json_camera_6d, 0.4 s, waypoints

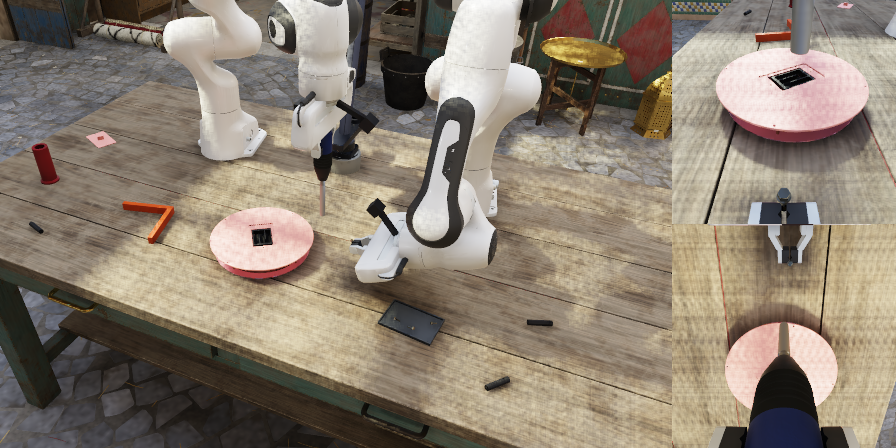R -26 -153 1111, -2 81 58, -39 53 -75, 37. L 45 46 1204, -89 1 46, 38 -55 74, 3. Camera 1603, 2 -81 -59
{"right": {"position": [-0.026, -0.153, 1.111], "rotation": [0.921, 0.245, -0.304, -0.390, 0.530, -0.753], "gripper": 0.037}, "left": {"position": [0.045, 0.046, 1.204], "rotation": [-0.263, -0.833, -0.487, 0.383, -0.554, 0.739], "gripper": 0.003}}

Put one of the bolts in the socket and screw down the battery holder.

{"right": {"position": [-0.026, -0.154, 1.110], "rotation": [0.921, 0.244, -0.304, -0.389, 0.531, -0.753], "gripper": 0.028}, "left": {"position": [-0.004, 0.020, 1.227], "rotation": [-0.058, -0.821, -0.568, 0.399, -0.541, 0.740], "gripper": 0.005}}
